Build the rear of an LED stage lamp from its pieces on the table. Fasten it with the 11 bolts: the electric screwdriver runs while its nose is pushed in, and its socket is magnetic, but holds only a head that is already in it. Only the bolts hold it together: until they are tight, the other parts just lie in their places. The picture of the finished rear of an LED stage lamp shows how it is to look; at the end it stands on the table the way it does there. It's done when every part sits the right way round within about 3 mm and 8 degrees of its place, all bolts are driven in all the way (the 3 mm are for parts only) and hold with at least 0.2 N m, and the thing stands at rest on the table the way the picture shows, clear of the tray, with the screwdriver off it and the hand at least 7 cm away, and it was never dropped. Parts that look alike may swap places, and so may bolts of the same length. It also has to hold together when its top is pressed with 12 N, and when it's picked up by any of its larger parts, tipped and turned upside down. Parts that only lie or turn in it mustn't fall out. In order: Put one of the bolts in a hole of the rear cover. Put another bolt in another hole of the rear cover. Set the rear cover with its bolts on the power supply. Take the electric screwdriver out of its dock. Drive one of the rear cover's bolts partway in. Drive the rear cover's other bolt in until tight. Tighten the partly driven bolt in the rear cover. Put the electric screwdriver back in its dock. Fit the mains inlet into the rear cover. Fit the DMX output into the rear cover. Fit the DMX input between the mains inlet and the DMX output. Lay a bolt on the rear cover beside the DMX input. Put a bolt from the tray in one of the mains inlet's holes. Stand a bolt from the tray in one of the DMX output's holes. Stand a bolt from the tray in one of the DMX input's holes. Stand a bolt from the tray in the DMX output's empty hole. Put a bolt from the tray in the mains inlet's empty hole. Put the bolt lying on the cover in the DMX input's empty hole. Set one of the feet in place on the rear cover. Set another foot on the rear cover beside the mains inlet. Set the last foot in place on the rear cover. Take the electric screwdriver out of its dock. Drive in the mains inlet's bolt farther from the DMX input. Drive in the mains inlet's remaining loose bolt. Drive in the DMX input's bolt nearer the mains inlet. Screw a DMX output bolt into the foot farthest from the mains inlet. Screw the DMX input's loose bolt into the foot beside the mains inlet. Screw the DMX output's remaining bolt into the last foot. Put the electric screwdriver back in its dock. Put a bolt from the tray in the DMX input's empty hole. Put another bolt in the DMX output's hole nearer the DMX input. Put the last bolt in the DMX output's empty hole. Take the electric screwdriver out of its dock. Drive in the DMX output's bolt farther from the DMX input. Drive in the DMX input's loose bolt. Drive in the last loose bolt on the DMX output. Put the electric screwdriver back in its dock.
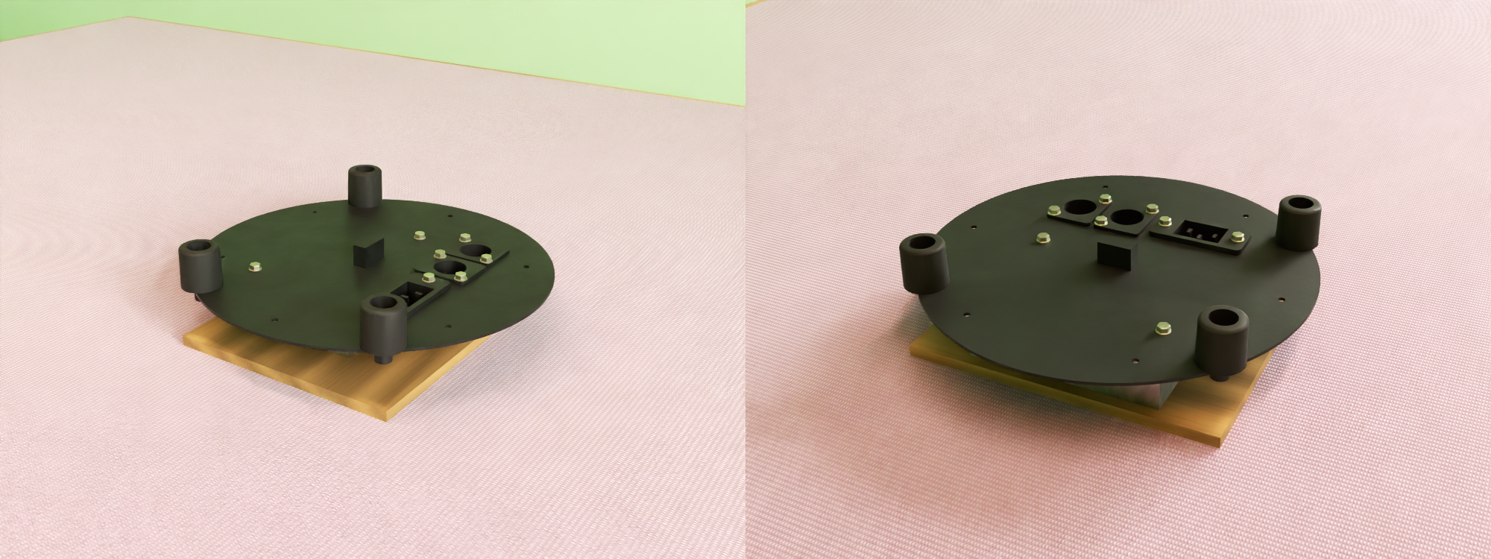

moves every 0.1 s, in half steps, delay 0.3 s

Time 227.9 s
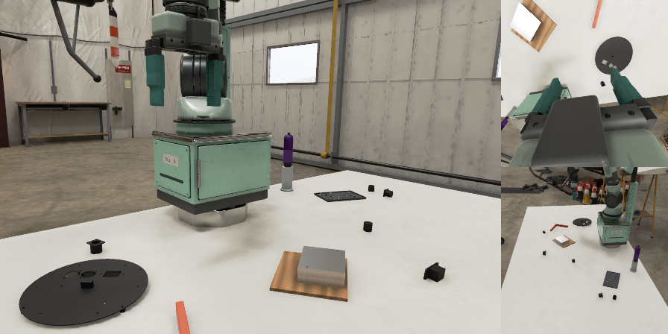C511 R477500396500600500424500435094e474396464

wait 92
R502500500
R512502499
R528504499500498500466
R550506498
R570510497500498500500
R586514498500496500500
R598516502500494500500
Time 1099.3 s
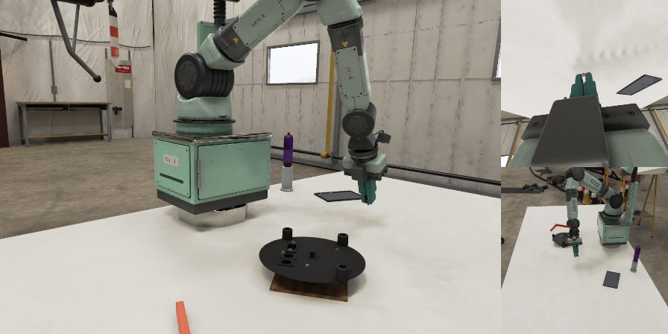C511 R580561472523594525427500568006e533432444

R454496404481508519500
R450498408483510519500
R444500412483510519500
R442500418483510519500e505496512
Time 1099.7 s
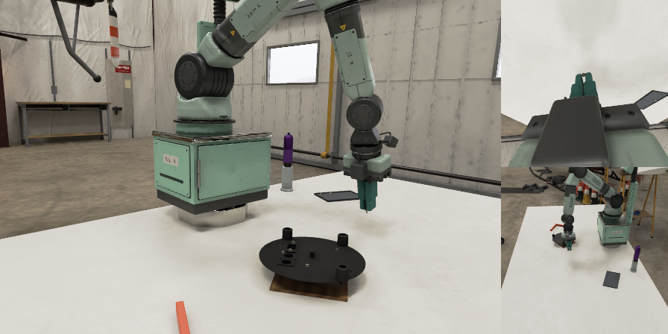C511 R572560451512599511432500573006e531427447

R436500421483510521500
R433502425485510521500
R429502427485510521500
R425504431483510521500
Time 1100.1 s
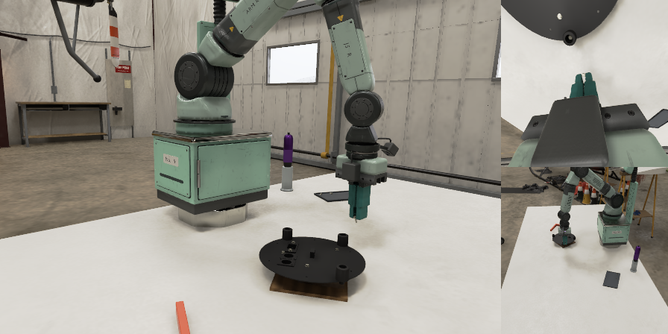C511 R559560433498600499438500578006e532426449

R421506437485508521500
R419508443485508521500
R424510449487510521500
R432514459489508519500e520526497
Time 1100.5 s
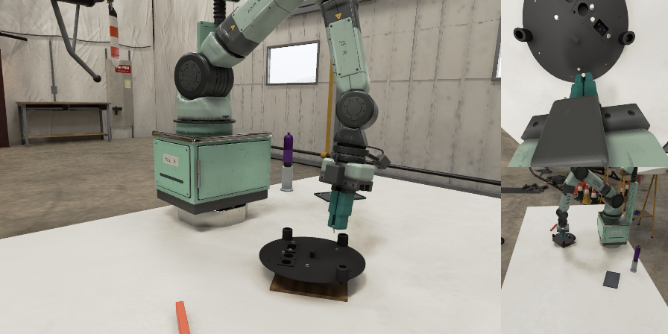C511 R543560418483598488443500582006e534428451

R447516470493506514500
R465516482494504508500
R484514491
R496510498
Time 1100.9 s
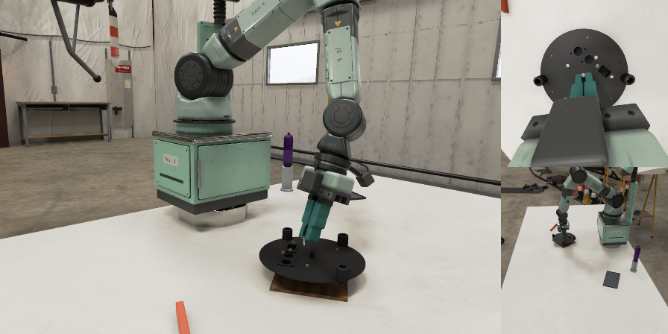C511 R528563409470594482449500586006e538433450

hold
hold
R500500500
hold
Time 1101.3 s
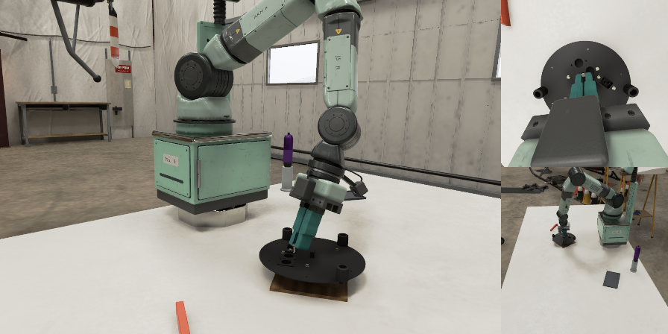C511 R526565408468593481449500586006e540435450

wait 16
R500502498
R500506496
R502508496
R502508498
R500508500
R500508500
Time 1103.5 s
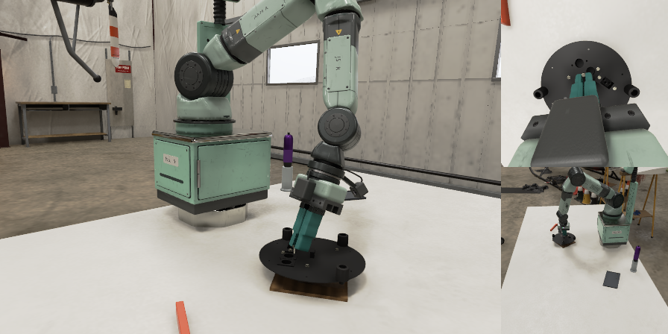C511 R526566407468593481449500586006e540436449

R500506500
R500506500
R500508500
R500508500
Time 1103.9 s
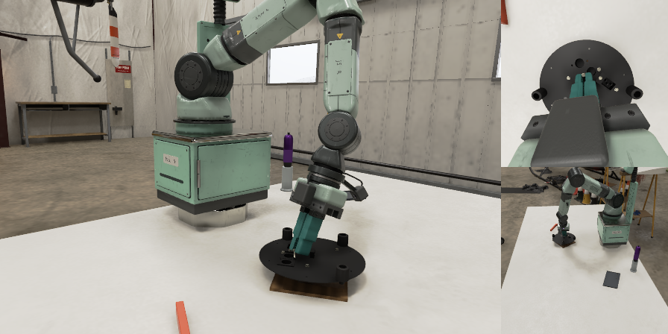C511 R526568407468593481449500586006e541438449

R500508500
R500508500
R500500500
hold
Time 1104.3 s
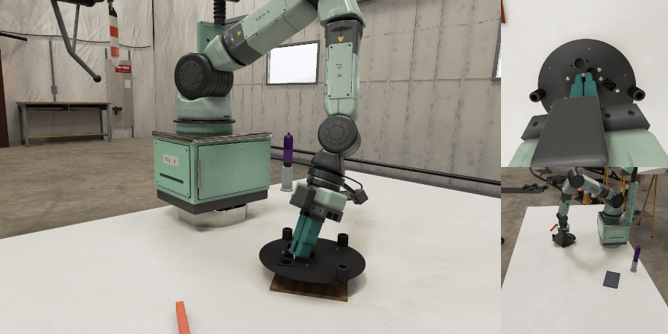C511 R526569407468593481449500586006e541439449

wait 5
R500500500500500500515
R500500500500500500504
hold
hold
hold
hold
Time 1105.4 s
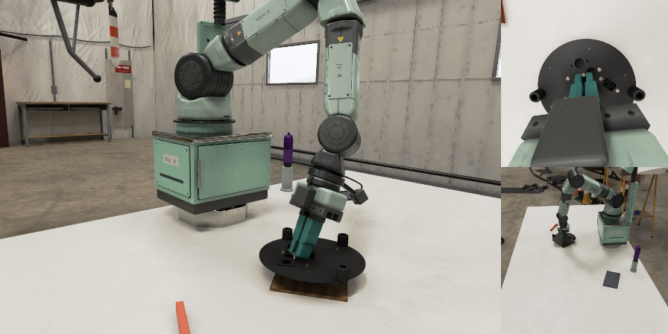C511 R526569407468593481449500586010e541439449

hold
hold
hold
hold
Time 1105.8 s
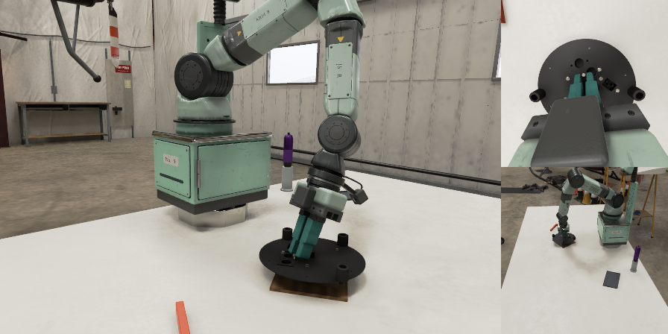C511 R526569407468593481449500586010e541439449

hold
hold
hold
hold
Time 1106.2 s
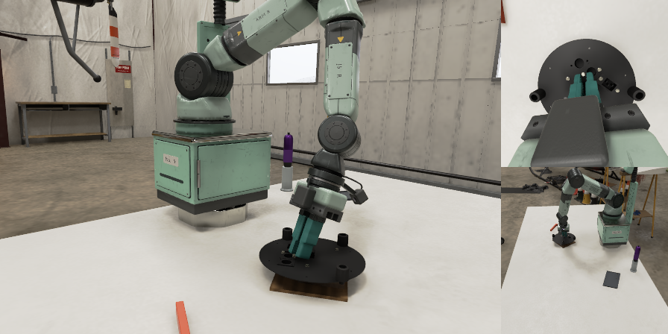C511 R526569407468593481449500586010e541439449

hold
hold
hold
hold
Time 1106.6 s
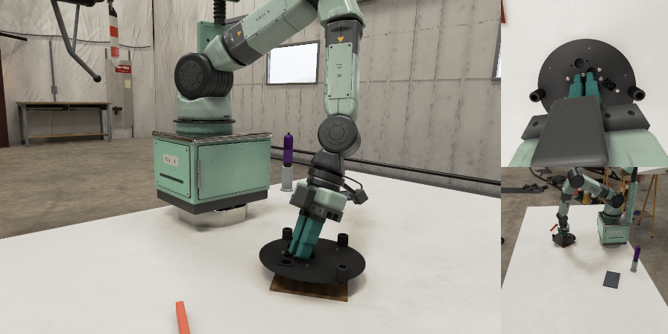C511 R526569407468593481449500586010e541439449

hold
hold
hold
hold
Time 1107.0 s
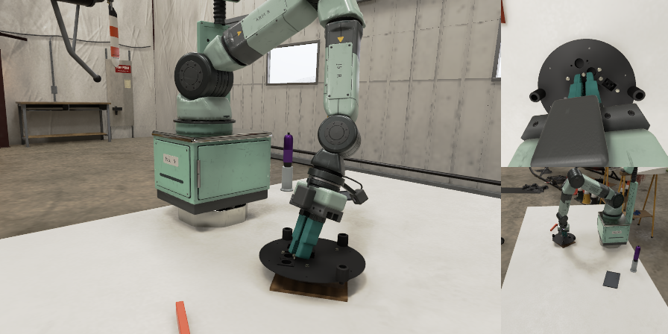C511 R526569407468593481449500586010e541439449

hold
hold
hold
hold
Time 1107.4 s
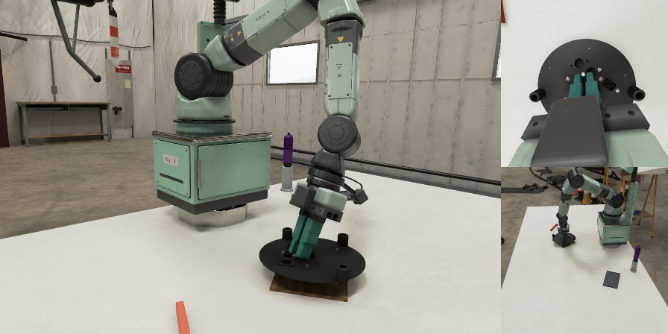C511 R526569407468593481449500586010e541439449

hold
hold
hold
hold
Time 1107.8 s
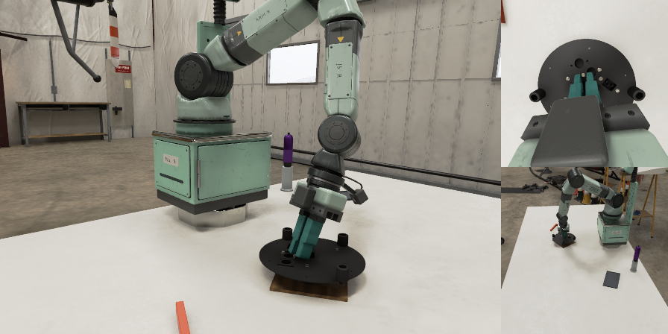C511 R526569407468593481449500586010e541439449

hold
hold
hold
hold
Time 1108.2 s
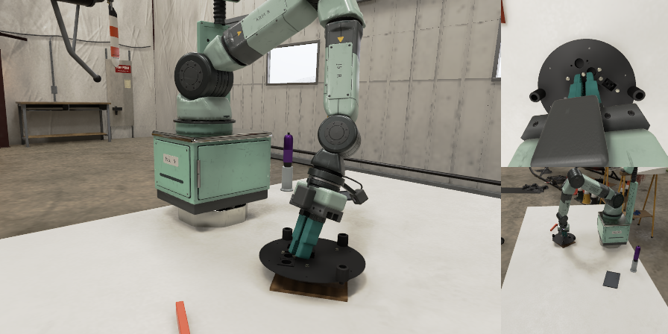C511 R526569407468593481449500586010e541439449

hold
hold
hold
hold
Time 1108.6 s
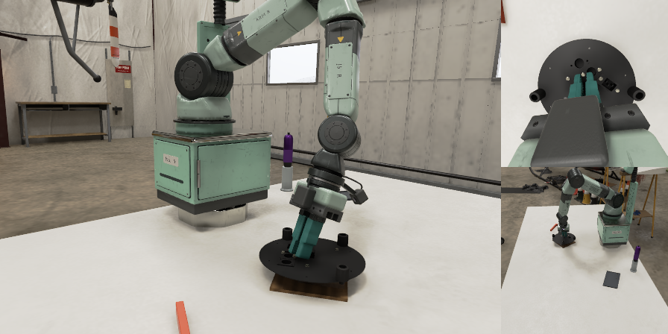C511 R526569407468593481449500586010e541439449

hold
hold
hold
hold
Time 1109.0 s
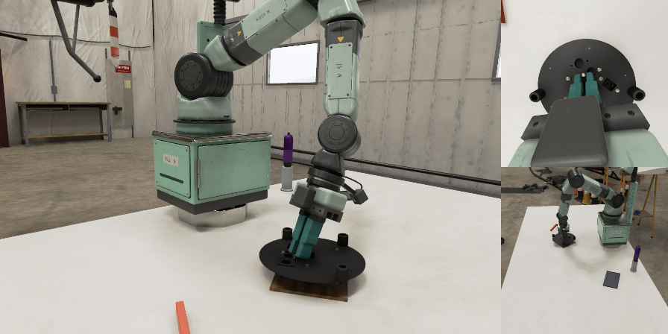C511 R526569407468593481449500586010e541439449

hold
hold
hold
hold
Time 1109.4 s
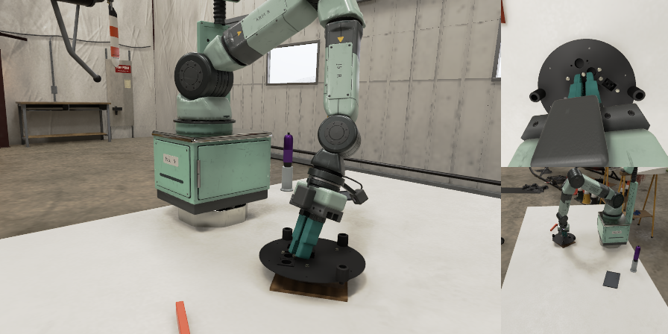C511 R526569407468593481449500586010e541439449

hold
hold
hold
R500494500
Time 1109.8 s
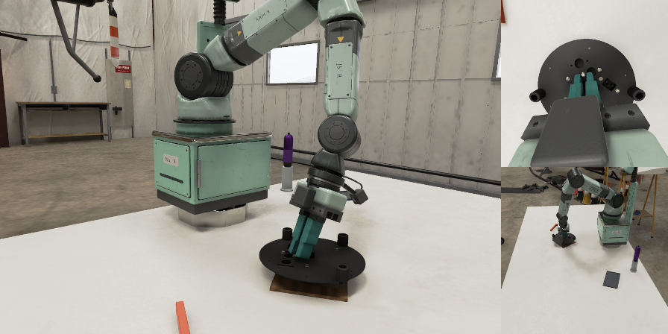C511 R526569407468593481449500586010e541439449

R502488502500500500512
R510480506502498502500
R523476511506496502500
R543476522510492502500
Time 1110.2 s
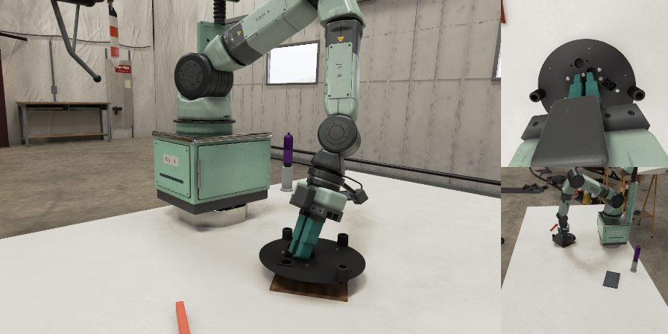C511 R526568407468593481449500586010e541438449

R560476533514488503500
R574480545516486505500
R582486552520486505500
R587492560522484505500
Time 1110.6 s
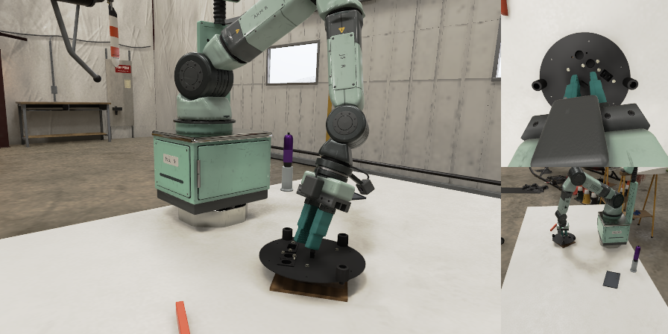C511 R533563411468593485445495584022e539433451

R581494563524484503500e508512498
R577496569524482501500
R573496573526484501500
R567496577526484501500
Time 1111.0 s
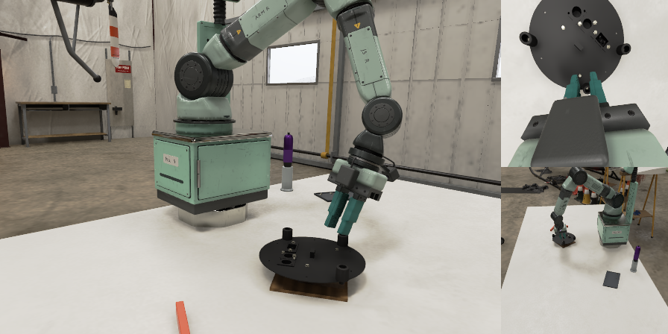C511 R550560422465594495437481575022e541435453

R561498575526484499500e510520496
R558500580526484497500
R551498576524486497500
R547500578524486497500
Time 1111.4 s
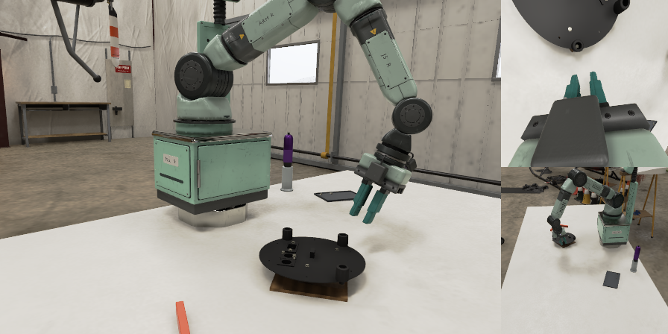C511 R567559440464593510427466560022e544439453

R541500576524488495500
R535502575524488495500
R531502571524488495500
R527502571524488495500
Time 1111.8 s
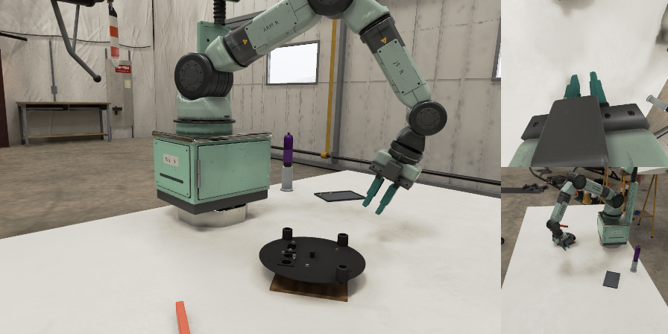C511 R577559455465591521422459547022e547443454

R523502571522490493500e508520494
R521502573522490493500
R519502573522490493500
R515502575524490491500
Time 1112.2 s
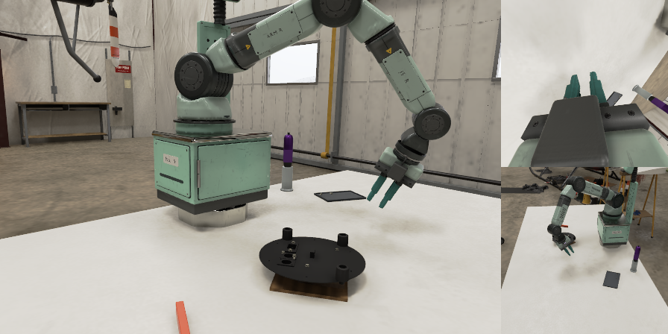C511 R583560470466588533416455532022e549447454

R511504576524490491500
R509504580524490491500
R508504582524490491500
R504504584526490489500
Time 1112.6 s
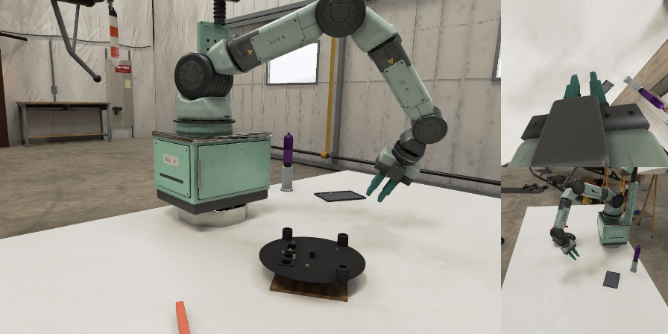C511 R587560489468583546411457516022e551452454

R500506588527490487500
R496508588527490487500e507536488
R492508592527490485500
R488508595529492483500
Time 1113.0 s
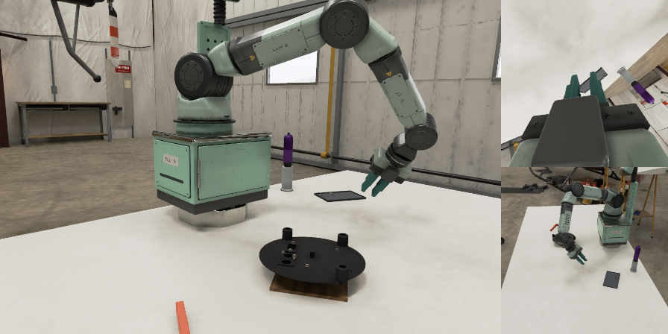C511 R588561507470576558407462501022e553457454

R482510597529492483500
R476512599529492483500
R472512597529492481500
R468514591529494481500
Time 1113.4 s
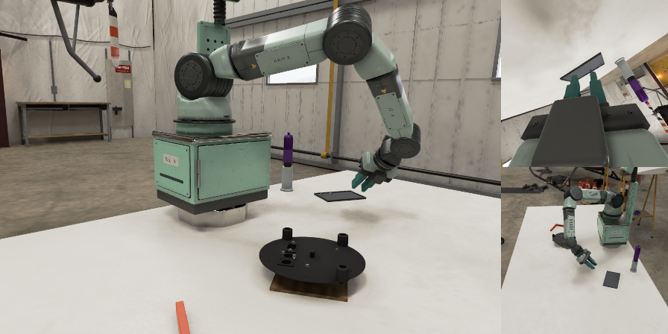C511 R585564528474565571404475488022e555467452

R466516590529496481500e499584486
R473518571523498485500
R476518555517498487500
R486516535510498492500
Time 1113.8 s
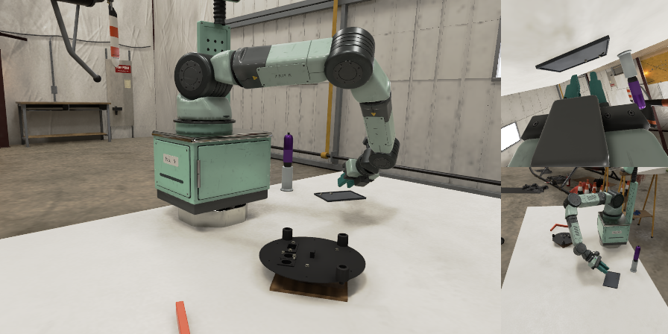C511 R580566546477554581403489480022e556481450

R493512514
R498508504502500498500
hold
hold
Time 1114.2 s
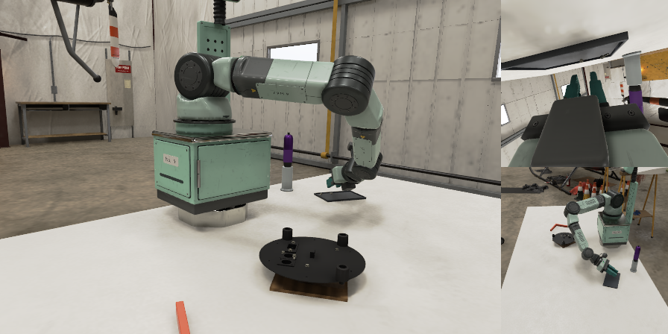C511 R575570556480546586403500477022e556491450

hold
hold
hold
hold
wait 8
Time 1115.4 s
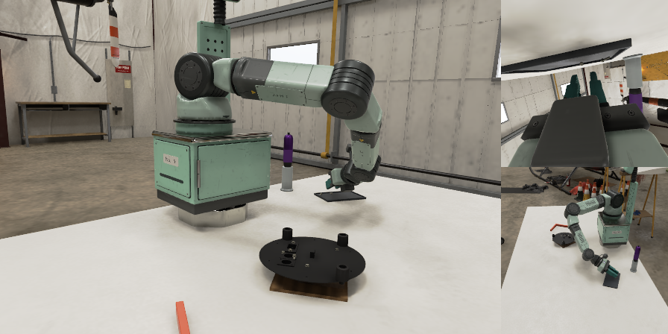C511 R575570556480546587403500477022e556492450

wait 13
R500500500500500500488
R500504500500498500500
R500506502
R500510502500496500500
R500512502500494500500
R500512500
R500512500500496500500
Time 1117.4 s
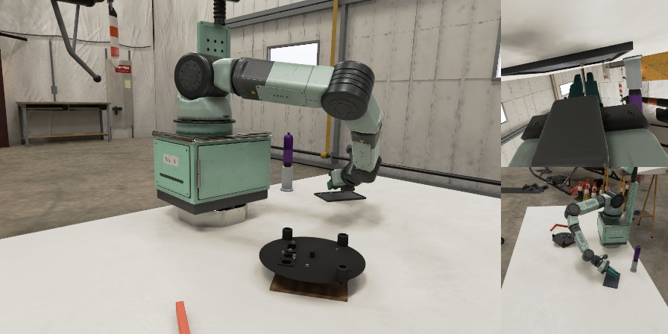C511 R575572557478546586403500475010e556492451

R500512500
R500510502
R500508502
R500506500
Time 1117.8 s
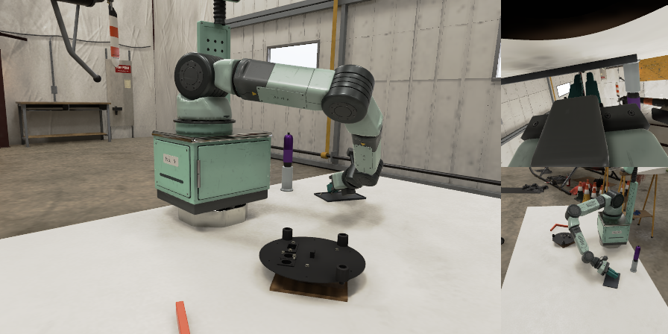C511 R575575557476546586404500473010e557494453

R500504498
R500504500
R500500500
hold
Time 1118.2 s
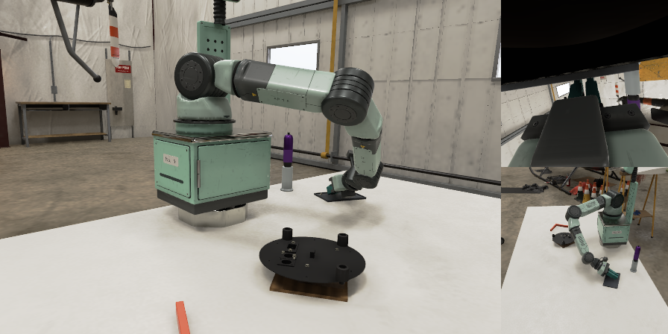C511 R575575557476545586404500472010e557495454

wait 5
R500500500500500500490
hold
hold
hold
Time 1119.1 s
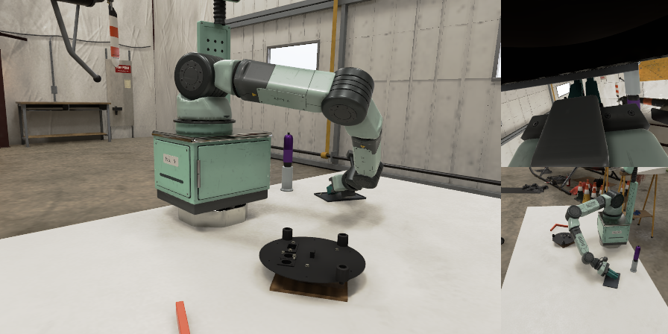C511 R575575557476546586404500473010e557495453

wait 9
R500496500
R502492498
R507484486496500500500
R513480471494502500500
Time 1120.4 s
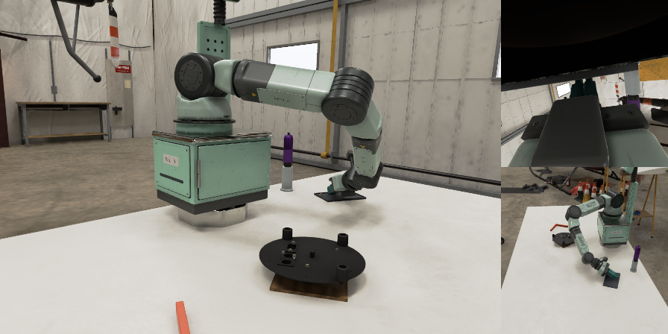C511 R575575557476546586404500473006e557495453

R520478451490504498500
R525478433486506497500
R530480419482506495500
R532484409480506495500
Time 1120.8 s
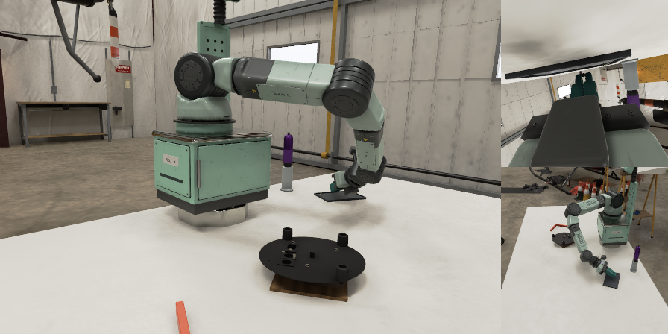C511 R578571551477550584403500474006e556488451

R530484401480508495500
R522486399480508497500
R516488399478508497500
R512488399478508497500e473444477
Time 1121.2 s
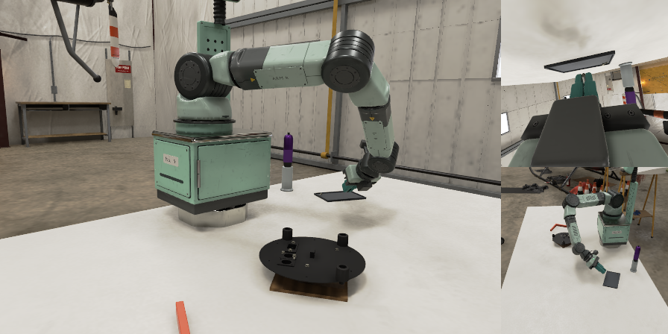C511 R584567531484562577402500480006e552473445

R508488402480508497500
R504490400478508497500
R498490400478508497500
R492490400478508499500
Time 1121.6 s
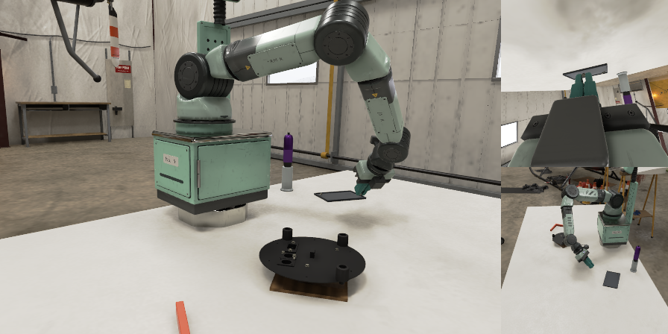C511 R587564507491575566401500487006e546461439

R488492398478508499500
R482494401478508499500
R475494397476508499500
R472492401476508499500
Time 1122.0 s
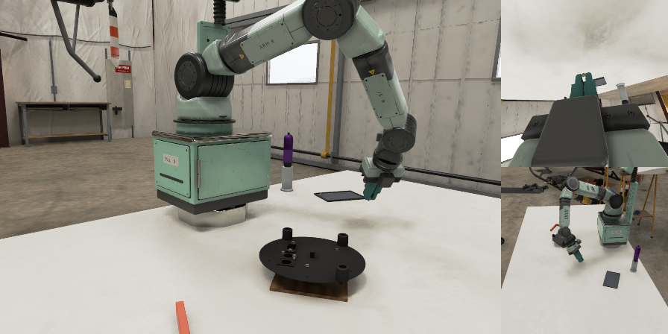C511 R586562488496583555400500492006e540450437

R466494403476508499500
R460496404478508501500
R456496406478508501500e470466497
R452494408476510501500
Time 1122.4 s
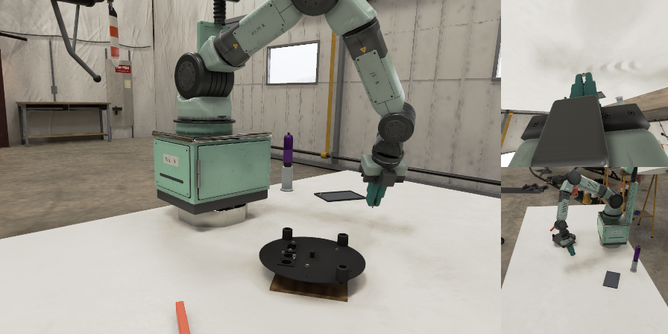C511 R580561466500592540400500499006e533440436

R446496412476510501500
R442498414476508503500
R436498419476508503500
R431500423476510503500
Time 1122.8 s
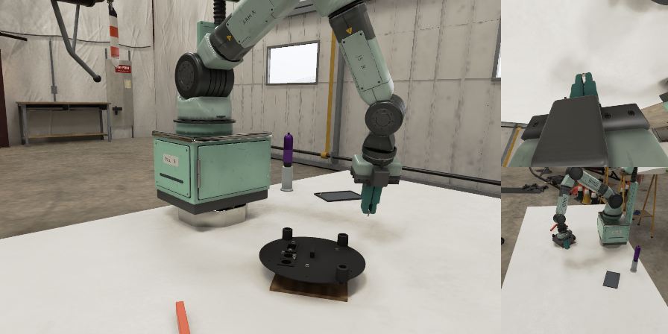C511 R568560444502598522400500506006e527432437

R427500427476510503500
R425500431476508503500
R419502435474508505500
R417504442474510505500
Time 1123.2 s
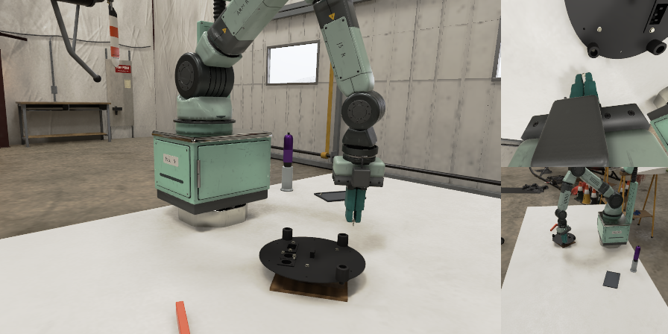C511 R554560429501600507401500513006e524426439

R412504446474510505500
R412506450476510505500
R418510458478508505500
R426514465480508505500
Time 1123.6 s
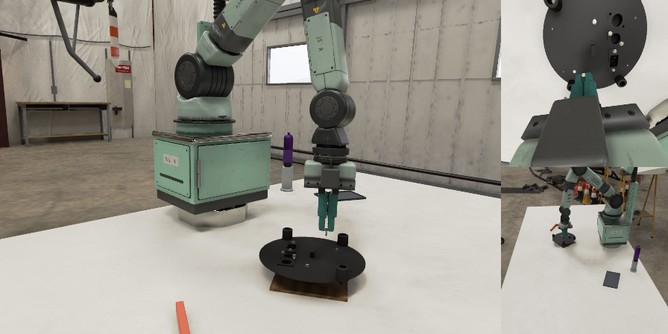C511 R536560416498599488402500519006e525424443

R443516474484506505500
R461516484488504505500
R480514493
R492510498
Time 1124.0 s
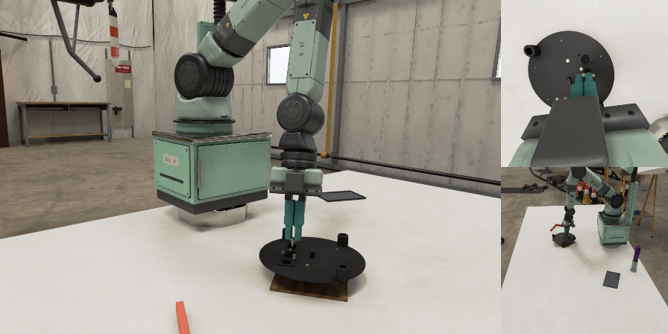C511 R521563408494597475403500525006e530428445

hold
R500502500
hold
hold
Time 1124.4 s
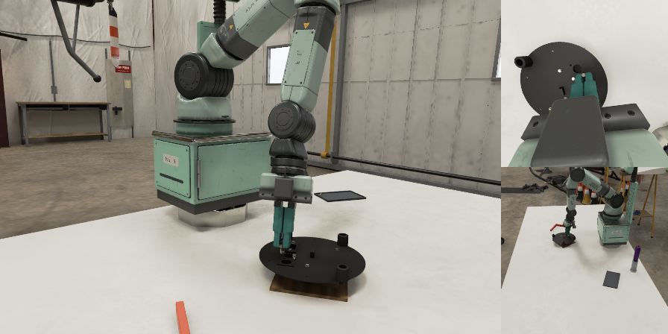C511 R518565407492596472403500525006e533431445

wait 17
R500504500
R500506500
R500508500
R500508500
R500508500
R502506500
